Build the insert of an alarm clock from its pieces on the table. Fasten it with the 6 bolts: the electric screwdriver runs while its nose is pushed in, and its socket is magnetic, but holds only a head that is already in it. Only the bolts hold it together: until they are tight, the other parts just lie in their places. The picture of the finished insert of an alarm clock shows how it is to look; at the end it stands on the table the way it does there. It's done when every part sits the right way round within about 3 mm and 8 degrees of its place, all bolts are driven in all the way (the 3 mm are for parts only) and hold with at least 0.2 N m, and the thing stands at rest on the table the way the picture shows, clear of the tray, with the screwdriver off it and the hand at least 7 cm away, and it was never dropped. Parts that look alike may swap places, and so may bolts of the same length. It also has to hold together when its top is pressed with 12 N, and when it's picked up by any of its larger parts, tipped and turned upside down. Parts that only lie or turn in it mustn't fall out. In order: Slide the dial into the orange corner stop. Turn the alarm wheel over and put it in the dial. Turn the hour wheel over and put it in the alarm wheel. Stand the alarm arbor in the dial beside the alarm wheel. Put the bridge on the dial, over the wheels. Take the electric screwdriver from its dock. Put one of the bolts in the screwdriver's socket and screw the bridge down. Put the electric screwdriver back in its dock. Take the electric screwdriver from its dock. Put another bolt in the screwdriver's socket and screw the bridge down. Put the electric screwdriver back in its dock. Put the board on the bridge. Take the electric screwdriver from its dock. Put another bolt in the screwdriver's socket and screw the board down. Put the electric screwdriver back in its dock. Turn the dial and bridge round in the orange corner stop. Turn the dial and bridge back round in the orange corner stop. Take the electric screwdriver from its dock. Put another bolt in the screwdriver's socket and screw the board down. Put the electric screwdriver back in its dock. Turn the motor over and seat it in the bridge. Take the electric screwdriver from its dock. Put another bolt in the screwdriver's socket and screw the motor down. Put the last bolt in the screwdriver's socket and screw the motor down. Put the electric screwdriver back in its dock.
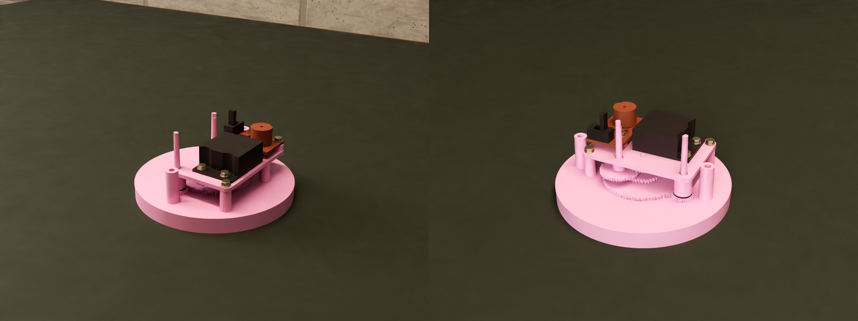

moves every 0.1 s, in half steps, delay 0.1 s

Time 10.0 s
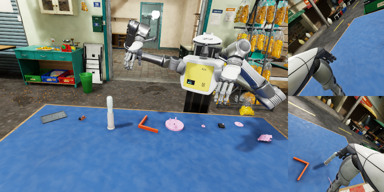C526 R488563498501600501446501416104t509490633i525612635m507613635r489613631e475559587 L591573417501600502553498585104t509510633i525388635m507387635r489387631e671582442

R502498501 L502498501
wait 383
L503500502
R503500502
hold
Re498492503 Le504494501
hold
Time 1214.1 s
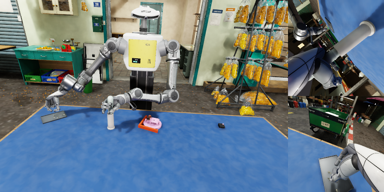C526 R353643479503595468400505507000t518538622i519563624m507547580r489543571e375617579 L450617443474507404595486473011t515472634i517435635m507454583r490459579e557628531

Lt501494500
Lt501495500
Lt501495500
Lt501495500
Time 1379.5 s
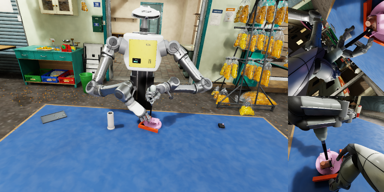C526 R505641470528585544567516428043t512510631i516591632m507547580r489544571e411618525 L513603459479511403597489477000t518453633i518440634m507458581r490461576e622608545

Lt500497499
Lt500497499
Lt500497499
Lt500497499
Lt500497499
Lt500497499
Lt500497499
Lt500497499
Lt500497499
Lt500497499
Lt500497499
Lt500497499
Lt500497499
Lt500497499
Lt500497499
Lt500497499
Lt500497499
Lt500497499
Lt500497499
Lt500497499
Lt500497499
L500500503t500497499
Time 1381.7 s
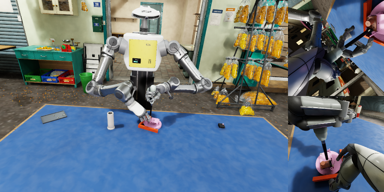C526 R505641470528585544567516428043t512510631i516591632m507547580r489544571e411618525 L513603459479511403597489477000t518453633i518440634m507458581r490461576e622608545

L503502502t500497499
L500504503t500497499
L498504503t500497499
L498506503t500497499
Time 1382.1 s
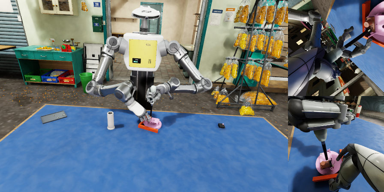C526 R505641470528585544567516428043t512510631i516591632m507547580r489544571e411618525 L513604459479511403597489477000t518453633i518440634m507458581r490461576e622608546

L499506502t500497499
L499506502t500497499
L499506502t500497499
Lt500497499
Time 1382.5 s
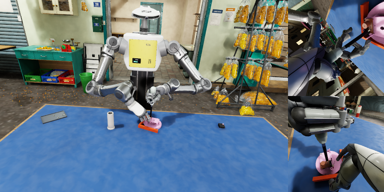C526 R505641470528585544567516428043t512510631i516591632m507547580r489544571e411618525 L513606459479511403597489477000t518453633i518440634m507458581r490461576e621609547

Lt500497499
Lt500497499
Lt500497499
Lt500497499
Lt500497499
Lt500497499
Lt500497499
Lt500497499
Lt500497499
Lt500497499
Lt500497499
Lt500497499
Lt500497499
Lt500497499
Lt500497499
Lt500497499
Lt500497499
Lt500497499
Lt500497499
Lt500497499
Lt500497499
Lt500497499
Lt500497499
Lt500497499
Lt500497499
Lt500497499
Lt500497499
Lt500497499
Lt500497499
L499498502t500497499
L500500503t500497499
Lt500497499
Lt500497499
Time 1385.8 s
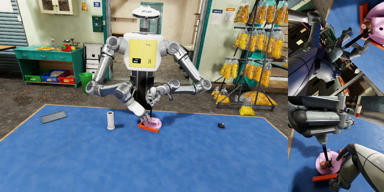C526 R505641470528585544567516428043t512510631i516591632m507547580r489544571e411618525 L513607459479511403597489477000t518453633i518440634m507458581r490461576e621610547

L499498502t500497499
L499500502t500497499
Lt500497499
L496498502t500497499
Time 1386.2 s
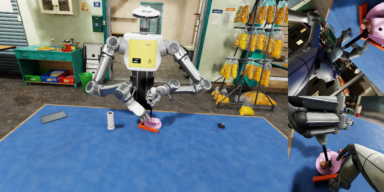C526 R505641470528585544567516428043t512510631i516591632m507547580r489544571e411618525 L513607459479511403597489477000t518453633i518440634m507458581r490461576e621610548

Lt500497499
L499498502t500497499
Lt500497499
L500498503t500497499
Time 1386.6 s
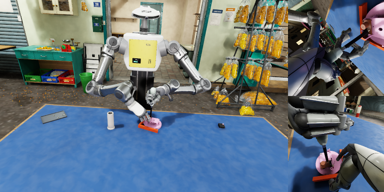C526 R505641470528585544567516428043t512510631i516591632m507547580r489544571e411618525 L513607459479511403597489477000t518453633i518440634m507458581r490461576e621610547

Lt500497499
Lt500497499
Lt500497499
Lt500497499
Lt500497499
Lt500497499
Lt500497499
Lt500497499
Lt500497499
Lt500497499
Lt500497499
Lt500497499
Lt500497499
Lt500497499
Lt500497499
Lt500497499
Lt500497499
Lt500497499
Lt500497499
Lt500497499
Lt500497499
Lt500497499
Lt500497499
Lt500497499
Lt500497499
Lt500497499
Lt500497499
Lt500497499
Lt500497499
Lt500497499
Lt500497499
Lt500497499
Lt500497499
Lt500497499
Lt500497499
Lt500497499
Lt500497499
Lt500497499
Lt500497499
Lt500497499
Lt500497499
Lt500497499
Lt500497499
Lt500497499
Lt500497499
Lt500497499
Lt500497499
Lt500497499
Lt500497499
Lt500497499
Lt500497499
Lt500497499
Lt500497499
Lt500497499
Lt500497499
Lt500497499
Lt500497499
Lt500497499
Lt500497499
Lt500497499
Lt500497499
Lt500497499
Lt500497499
Lt500497499
Lt500497499
Lt500497499
Lt500497499
Lt500497499
Lt500497499
Lt500497499
L497496500t500497499
Lt500497499
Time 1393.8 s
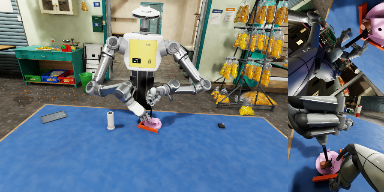C526 R505641470528585544567516428043t512510631i516591632m507547580r489544571e411618525 L513607459479511403597489477000t518453633i518440634m507458581r490461576e621610548

Lt500497499
L498496503t500497499
L496496502t500497499
Lt500497499
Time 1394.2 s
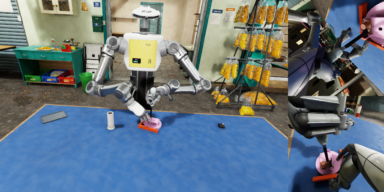C526 R505641470528585544567516428043t512510631i516591632m507547580r489544571e411618525 L513607459479511403597489477000t518453633i518440634m507458581r490461576e621610547

Lt500497499
Lt500497499
Lt500497499
Lt500497499
Lt500497499
Lt500497499
Lt500497499
Lt500497499
Lt500497499
Lt500497499
Lt500497499
Lt500497499
Lt500497499
Lt500497499
Lt500497499
Lt500497499
Lt500497499
Lt500497499
Lt500497499
Lt500497499
Lt500497499
Lt500497499
Lt500497499
Lt500497499
Lt500497499
Lt500497499
Lt500497499
Lt500497499
Lt500497499
Lt500497499
Lt500497499
Lt500497499
Lt500497499
Lt500497499
Lt500497499
Lt500497499
Lt500497499
Lt500497499
Lt500497499
Lt500497499
Lt500497499
Lt500497499
Lt500497499
Lt500497499
Lt500497499
Lt500497499
Lt500497499
Lt500497499
Lt500497499
Lt500497499
Lt500497499
Lt500497499
Lt500497499
Lt500497499
Lt500497499
Lt500497499
Lt500497499
Lt500497499
Lt500497499
Lt500497499
Lt500497499
Lt500497499
Lt500497499
Lt500497499
Lt500497499
Lt500497499
Lt500497499
Lt500497499
Lt500497499
Lt500497499
Lt500497499
Lt500497499
Lt500497499
Lt500497499
Lt500497499
Lt500497499
Lt500497499
Lt500497499
Lt500497499
Lt500497499
Lt500497499
Lt500497499
Lt500497499
Lt500497499
Lt500497499
Lt500497499
Lt500497499
Lt500497499
Lt500497499
Lt500497499
Lt500497499
Lt500497499
Lt500497499
Lt500497499
Lt500497499
Lt500497499
Lt500497499
Lt500497499
Lt500497499
Lt500497499
Lt500497499
Lt500497499
Lt500497499
Lt500497499
Lt500497499
Lt500497499
L498500503t500497499
Lt500497499
Lt500497499
